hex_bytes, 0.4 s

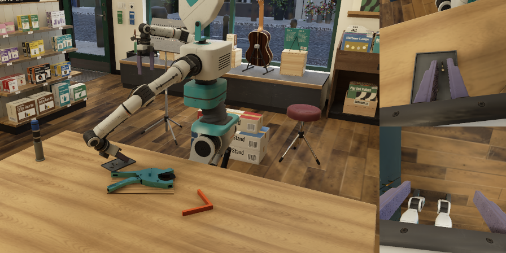R -270 544 2298, 0 100 0, 45 0 89, 128. L -317 841 1644, 44 68 59, 80 0 -60, 18. Base. Camera 868, 0 37 93, 100 -1 0

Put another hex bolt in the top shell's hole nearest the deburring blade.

8008008008008008000007C08098428108017E8E50800800800
